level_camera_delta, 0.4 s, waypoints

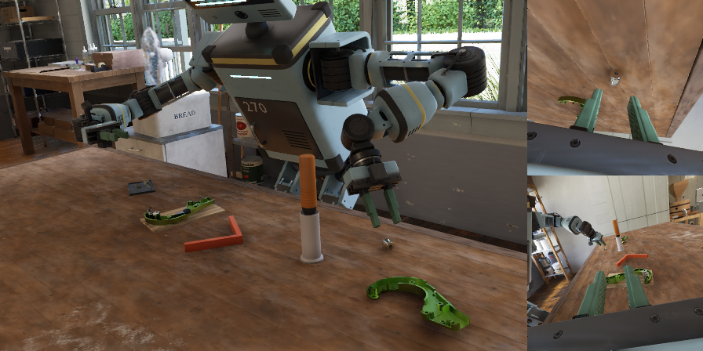R -443 320 1508, 72 0 -70, -70 0 -72, 26. L 227 445 1049, 18 78 -59, 96 -1 27, 37. Base. Camera 1264, -2 30 95, 100 7 0

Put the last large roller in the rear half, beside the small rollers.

R500500500500500500499 L500507500500500500500 B500500500
